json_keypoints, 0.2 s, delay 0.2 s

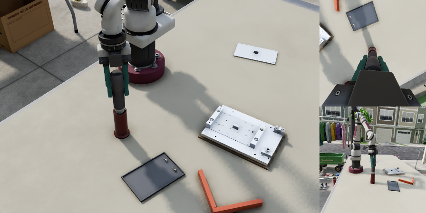R 164 -277 171, 11 -9 -99, -64 -77 0, 33. Camera 716 -785 821, -45 57 -69, 77 63 1
{"arm": {"points": [150.5, -266.2, 289.5, 180.7, -257.2, 170.7, 146.7, -297.7, 170.8]}}

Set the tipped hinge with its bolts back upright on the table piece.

{"arm": {"points": [151.1, -266.9, 289.5, 187.0, -251.3, 170.7, 141.6, -305.2, 170.8]}}
